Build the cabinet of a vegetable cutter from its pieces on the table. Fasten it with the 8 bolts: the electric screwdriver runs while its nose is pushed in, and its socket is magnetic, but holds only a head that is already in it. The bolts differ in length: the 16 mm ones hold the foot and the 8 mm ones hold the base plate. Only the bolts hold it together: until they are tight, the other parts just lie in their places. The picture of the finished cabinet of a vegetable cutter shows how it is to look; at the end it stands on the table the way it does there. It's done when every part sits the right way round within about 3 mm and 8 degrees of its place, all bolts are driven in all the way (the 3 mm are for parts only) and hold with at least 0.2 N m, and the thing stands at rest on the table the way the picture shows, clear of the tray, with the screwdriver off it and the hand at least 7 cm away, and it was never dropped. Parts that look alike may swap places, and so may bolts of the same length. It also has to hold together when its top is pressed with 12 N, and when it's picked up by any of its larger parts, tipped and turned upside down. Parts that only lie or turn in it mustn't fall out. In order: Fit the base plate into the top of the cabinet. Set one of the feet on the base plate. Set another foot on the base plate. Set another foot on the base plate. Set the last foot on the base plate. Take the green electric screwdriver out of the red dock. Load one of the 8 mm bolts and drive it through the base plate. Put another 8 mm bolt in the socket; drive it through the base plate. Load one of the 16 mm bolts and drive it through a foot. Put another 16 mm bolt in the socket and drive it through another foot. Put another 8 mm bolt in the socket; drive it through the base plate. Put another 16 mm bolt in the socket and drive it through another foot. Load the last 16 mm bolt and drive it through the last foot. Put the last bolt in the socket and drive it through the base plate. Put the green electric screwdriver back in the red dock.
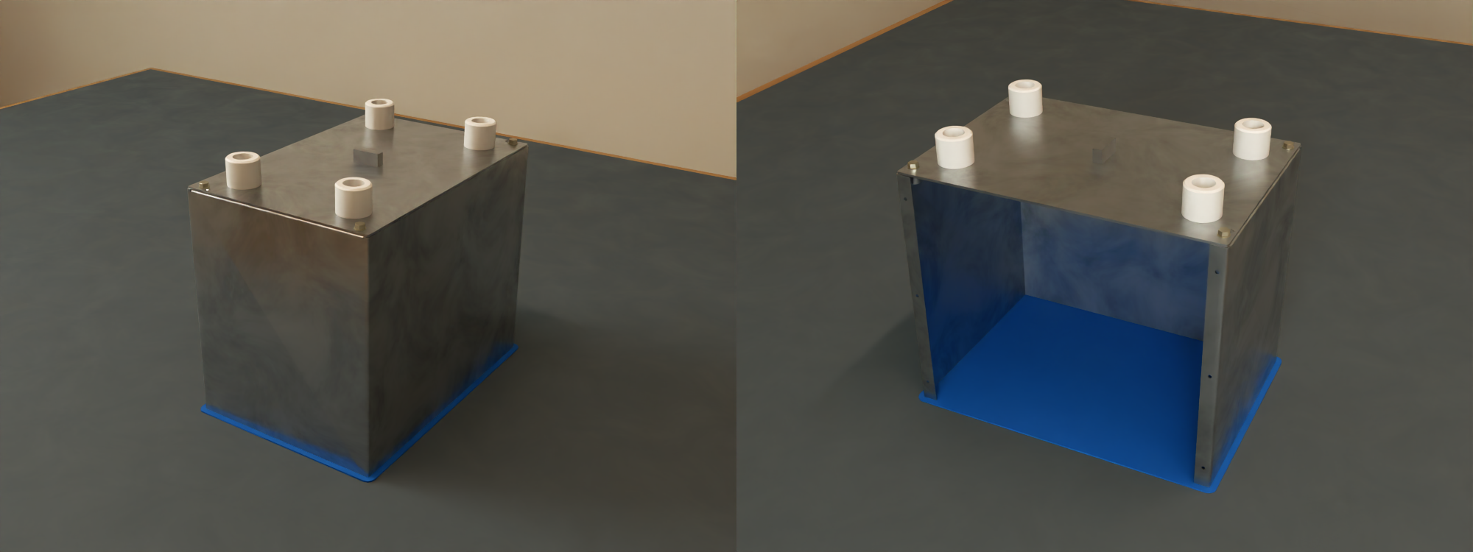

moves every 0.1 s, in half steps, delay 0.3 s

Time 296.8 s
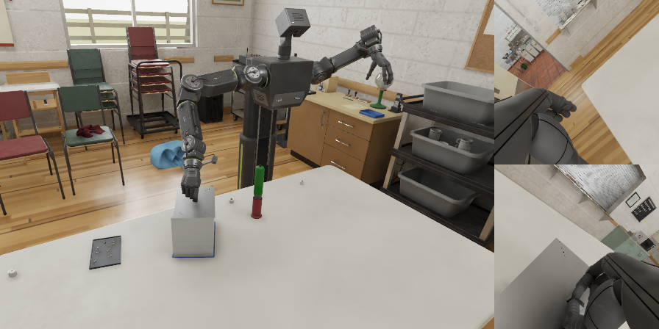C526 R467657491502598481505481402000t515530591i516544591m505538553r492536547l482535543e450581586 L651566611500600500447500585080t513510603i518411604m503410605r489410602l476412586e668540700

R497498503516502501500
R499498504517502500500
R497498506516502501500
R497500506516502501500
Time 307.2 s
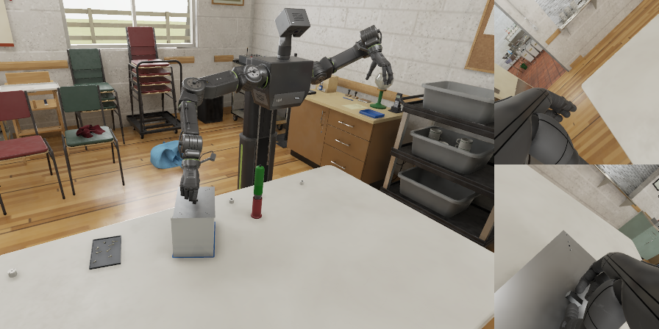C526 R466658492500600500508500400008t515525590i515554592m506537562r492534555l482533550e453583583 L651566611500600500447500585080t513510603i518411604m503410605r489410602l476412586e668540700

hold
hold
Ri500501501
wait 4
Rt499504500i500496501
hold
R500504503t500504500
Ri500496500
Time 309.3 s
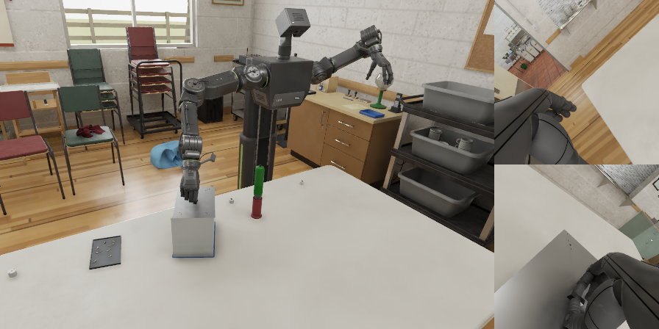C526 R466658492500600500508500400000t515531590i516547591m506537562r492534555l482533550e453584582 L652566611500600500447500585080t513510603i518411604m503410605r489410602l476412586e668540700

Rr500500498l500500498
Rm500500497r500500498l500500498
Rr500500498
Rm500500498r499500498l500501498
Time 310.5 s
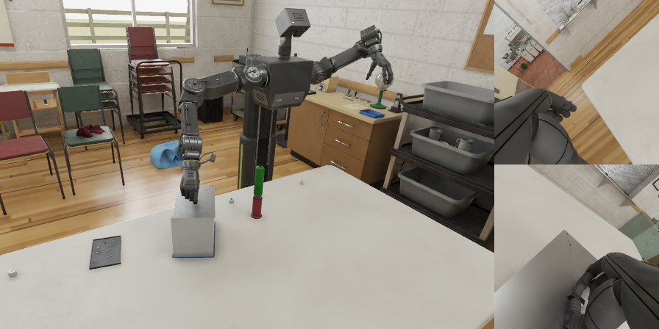C526 R466658492501600500508500400000t514532590i516546591m506538553r492535547l482535543e453584582 L651566611500600500447500585080t513510603i518411604m503410605r489410602l476412586e668540700

hold
hold
Rt503515491
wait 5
R501502504497500500500
R501500504493500501500
R501500504486500500500
R500498503483500500500
R500496503482500499500i503485490
R500494503482500499500
R500494503480500497500
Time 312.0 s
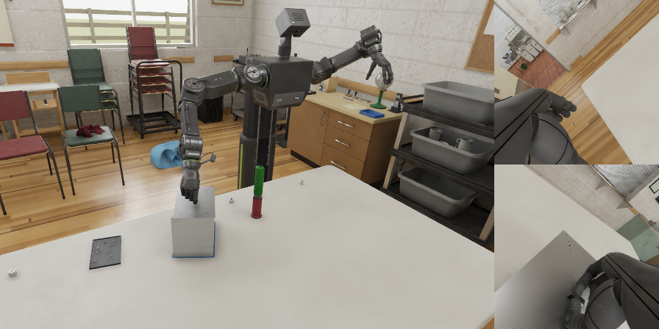C526 R466658492500600497508497400000t515532590i516546591m506538553r492536547l482535543e452583583 L651566611500600500447500585080t513510603i518411604m503410605r489410602l476412586e668540700

R500494503483500497500
R500498503503500500500
hold
hold
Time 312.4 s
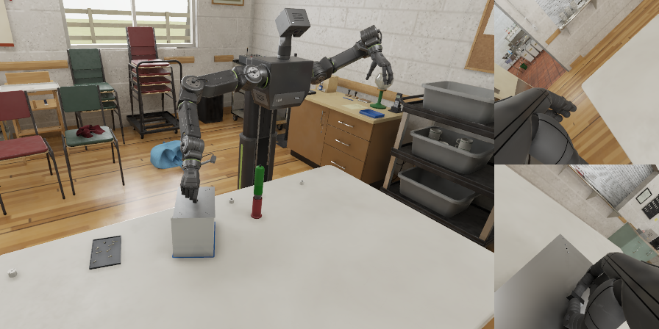C526 R466658492501599486508486401000t515531590i516546592m506538553r492536547l482535543e451581585 L651566611500600500447500585080t513510603i518411604m503410605r489410602l476412586e668540700

hold
hold
hold
hold
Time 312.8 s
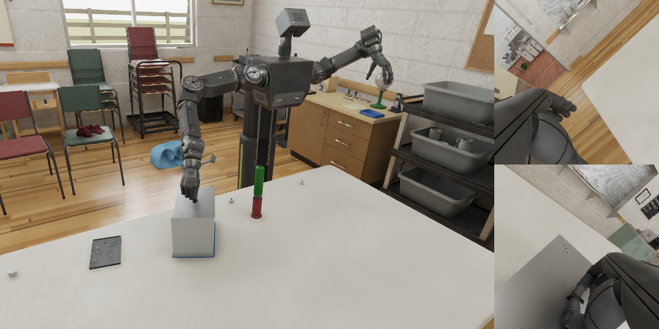C526 R466658492501599487508487401000t515531590i516546592m506538553r492536547l482535543e451581585 L651566611500600500447500585080t513510603i518411604m503410605r489410602l476412586e668540700

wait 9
Rt502515491
hold
Ri504485488
hold
hold
hold
hold
hold
hold
hold
R500498503497500500500
hold
R499498501492500500500
R499496501487500499500
R497496503484500499500
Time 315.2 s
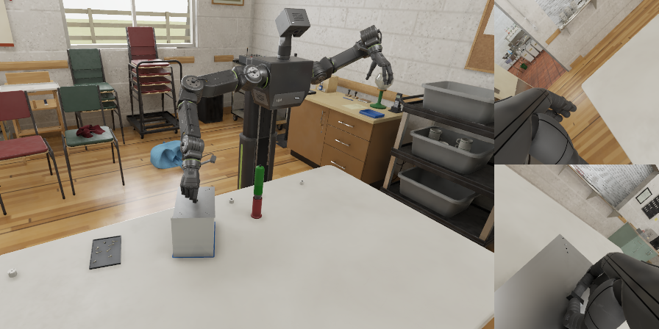C526 R466658492501599488508488401000t515531590i516546592m506538553r492536547l482535543e451581585 L651566611500600500447500585080t513510603i518411604m503410605r489410602l476412586e668540700

R500498503500500500500
hold
hold
hold
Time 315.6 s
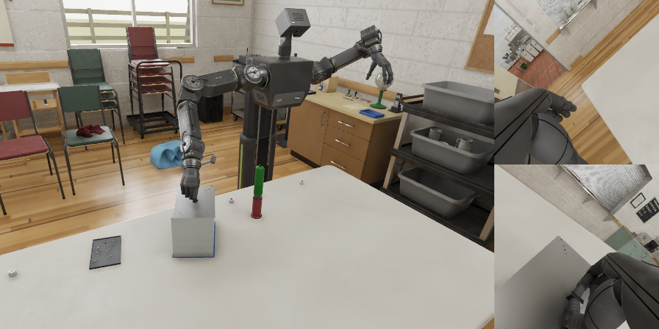C526 R466658491501598482508482402000t515531590i516546592m506538553r492536547l482535543e450581585 L652566611500600500447500585080t513510603i518411604m503410605r489410602l476412586e668540700

hold
hold
hold
hold
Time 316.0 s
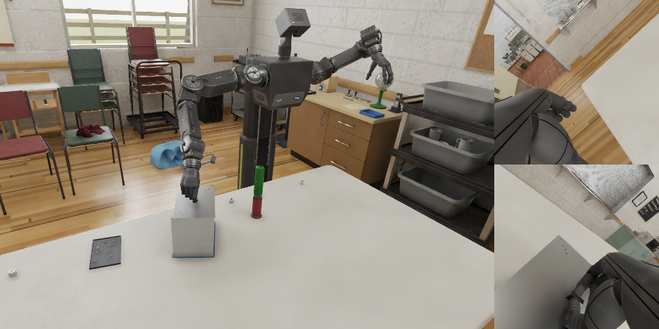C526 R466658491500599485508485401000t515531590i516546592m506538553r492536547l482535543e451581585 L651566611500600500447500585080t513510603i518411604m503410605r489410602l476412586e668540700

hold
hold
hold
hold
hold
hold
Ri504485487
hold
hold
Rt501514492
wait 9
R499498501496500499500
R499496501493500499500
R497496503489500497500
R497496503487500499500
R497494503486500497500
R499494501487500499500
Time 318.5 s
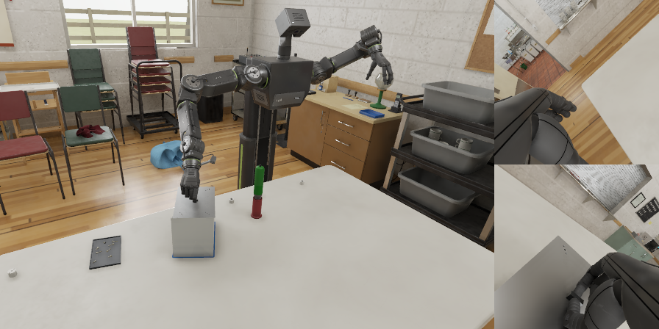C526 R466658491501598483507483402000t515531590i516546592m506538553r492536547l482535543e450581585 L651566611500600500447500585080t513510603i518411604m503410605r489410602l476412586e668540700

R500498503500500500500
hold
Ri504484487
hold
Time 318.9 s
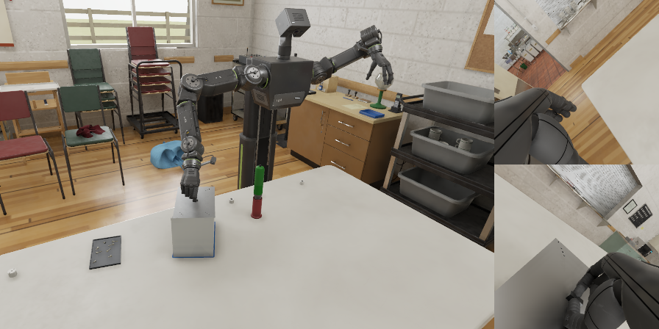C526 R466658491502597477507477403000t515531590i516546592m506538553r492536547l482535543e450580586 L652566611500600500447500585080t513510603i518411604m503410605r489410602l476412586e668540700

hold
hold
hold
hold
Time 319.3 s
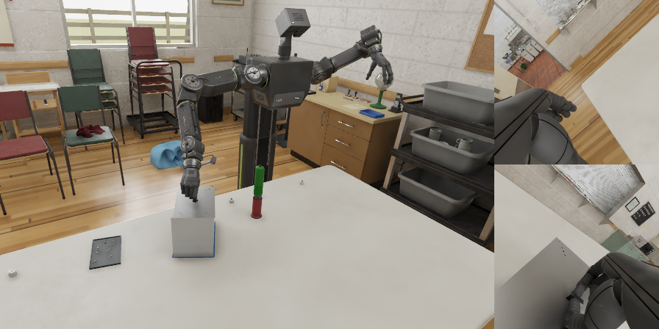C526 R466658491501598479507479402000t515531590i516546592m506538553r492536547l482535543e450580586 L651566611500600500447500585080t513510603i518411604m503410605r489410602l476412586e668540700

hold
hold
hold
hold
Ri504484486
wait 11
Rt501514493
hold
hold
hold
hold
R499498501500500500500
R499498501503500500500
R499498501504500499500
hold
R497496503497500500500
R497496503492500500500
R497496503487500499500
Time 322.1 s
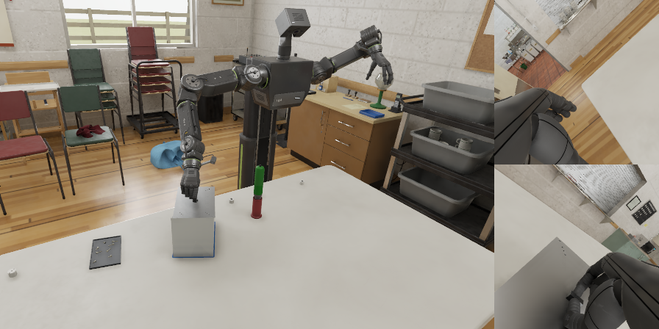C526 R466658491501598481507481402000t515531590i516546592m506538553r492536547l482535543e450581586 L652566611500600500447500585080t513510603i518411604m503410605r489410602l476412586e668540700

R497494503486498497500
R500498503503500500500
hold
hold
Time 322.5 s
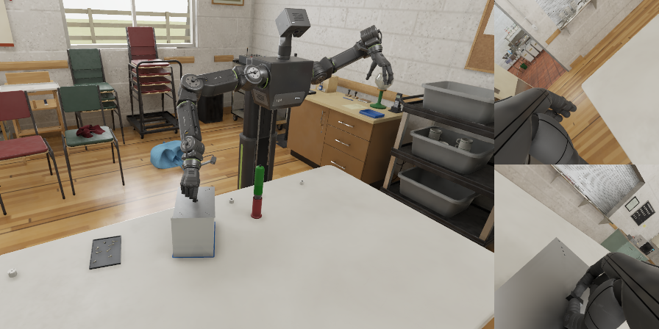C526 R466658491501598478507478403000t515531591i516546592m506538553r492536547l482535543e450580586 L652566611500600500447500585080t513510603i518411604m503410605r489410602l476412586e668540700

hold
hold
hold
hold
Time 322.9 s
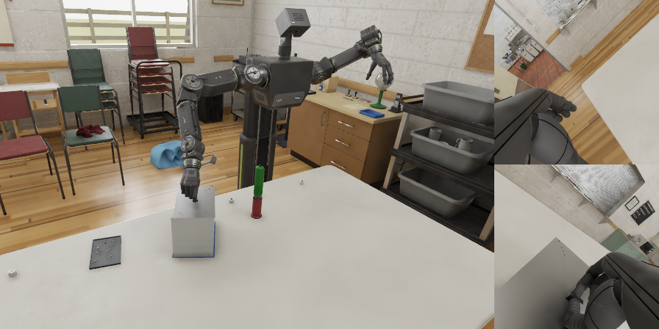C526 R466658491501598479506479402000t515531591i516546592m506538553r492536547l482535543e450580586 L652566611500600500447500585080t513510603i518411604m503410605r489410602l476412586e668540700

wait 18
R500498503500500500500
R500498503503500500500
hold
R500498503503498500500
R497498503499500499500
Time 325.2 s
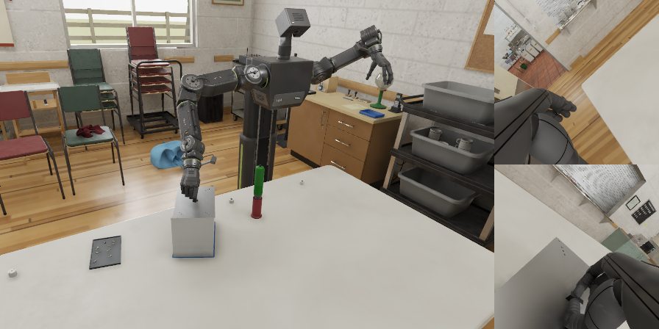C526 R466658491501598480506480402000t515531591i516546592m506538553r492536547l482535543e450580586 L651566611500600500447500585080t513510603i518411604m503410605r489410602l476412586e668540700

R499498501493500499500
R497496503487500499500
R500496503487500499500
R500494503489498500500
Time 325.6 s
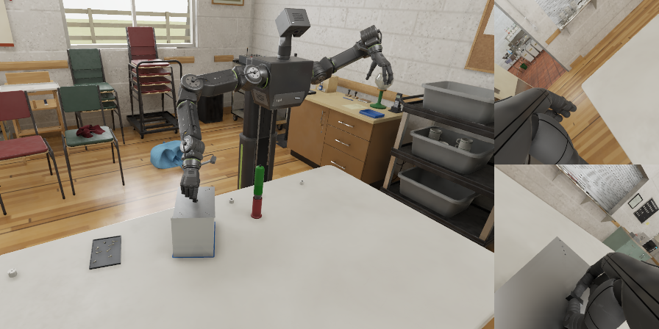C526 R466658491502598482507482402000t515531591i516546592m506538553r492536547l482535543e450581586 L651566611500600500447500585080t513510603i518411604m503410605r489410602l476412586e668540700

R500498503500500500500
hold
hold
Rt501514492
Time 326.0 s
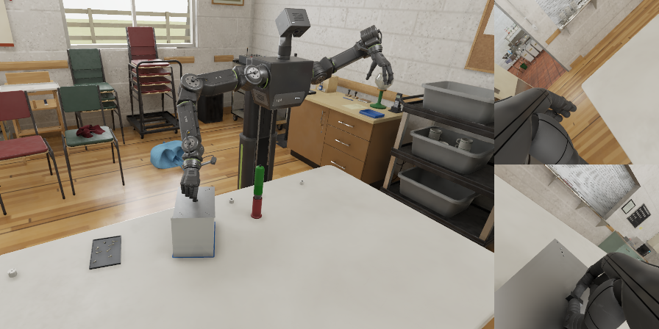C526 R466657491502597476507476403000t515531591i516546592m506538553r492536547l482535543e450580586 L651566611500600500447500585080t513510603i518411604m503410605r489410602l476412586e668540700

R499498501500500500500
hold
hold
hold
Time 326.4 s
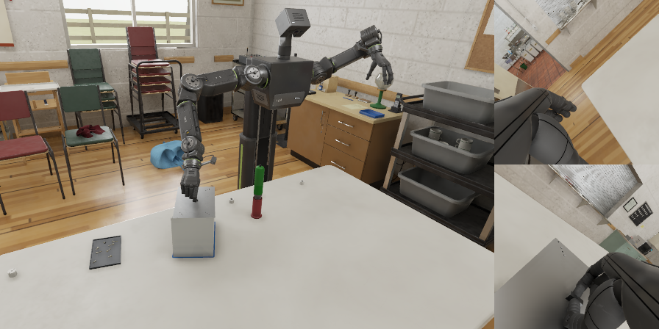C526 R466658491502597478506478403000t514531591i516546592m506538553r492536547l482535543e450580586 L651566611500600500447500585080t513510603i518411604m503410605r489410602l476412586e668540700

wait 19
R499498501501500499500
R499500501503500500500
R499500501506500500500
R499500501507500501500
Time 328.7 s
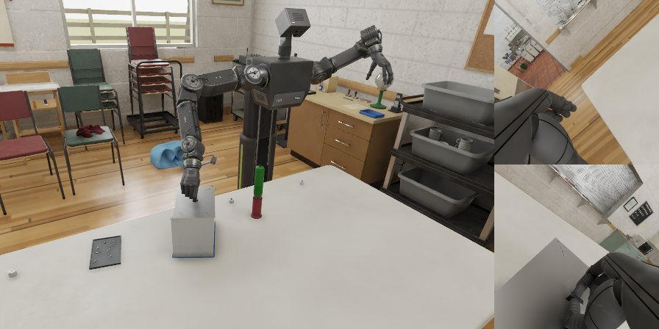C526 R466658491501598478506478403000t514531591i516546592m506538553r492536547l482535543e450580586 L652566611500600500447500585080t513510603i518411604m503410605r489410602l476412586e668540700

R497498503503500500500
R497498503494500500500
R497496503487500499500
R497496503486498497500
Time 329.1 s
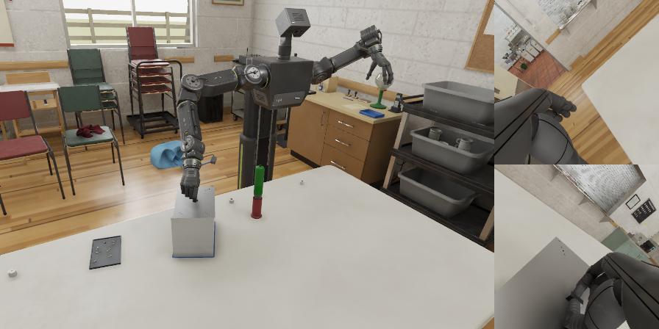C526 R466658491501598480506480402000t514531591i516546592m506538553r492536547l482535543e450581586 L652566611500600500447500585080t513510603i518411604m503410605r489410602l476412586e668540700

R499496501489498497500
R499496501
hold
R499496501497500500500
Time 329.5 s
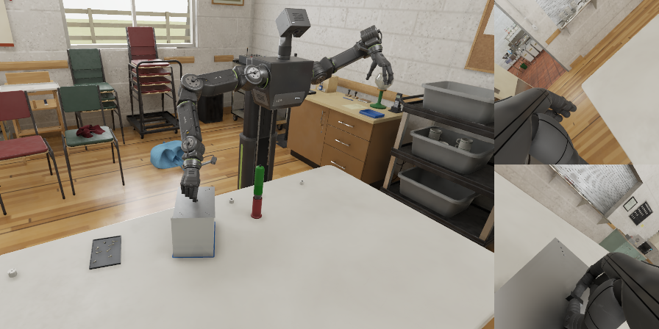C526 R466658491501598478506478403000t514531591i516546592m506538553r492536547l482535543e450580586 L652566611499600500447500585080t513510603i518411604m503410605r489410602l476412586e668540700

hold
hold
hold
hold
